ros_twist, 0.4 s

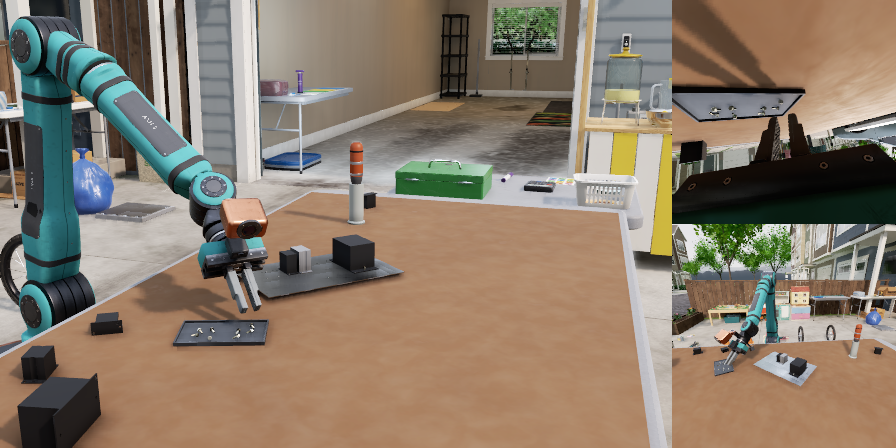R 674 -303 43, 51 -54 -66, 73 69 0, 13. Camera 1116 -1372 475, -25 94 -25, 97 26 0

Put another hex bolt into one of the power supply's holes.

twist: {linear: {x: 0.002, y: -0.003, z: -0.020}, angular: {x: -0.12, y: -0.11, z: 0.00}}
gripper: {position: 0.014}
